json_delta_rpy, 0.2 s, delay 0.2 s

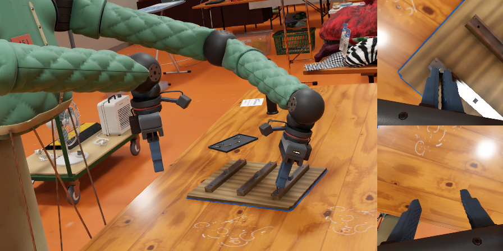R 600 -213 201, 0 0 -100, 50 -87 0, 60. L 816 16 52, -38 -11 -92, -33 94 2, 6. Camera 1190 -1274 635, -41 87 -29, 91 38 -15

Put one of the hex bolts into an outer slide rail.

{"left": {"position": {"x": 1.2, "y": 0.2, "z": -2.0}, "grip": 0.00}}
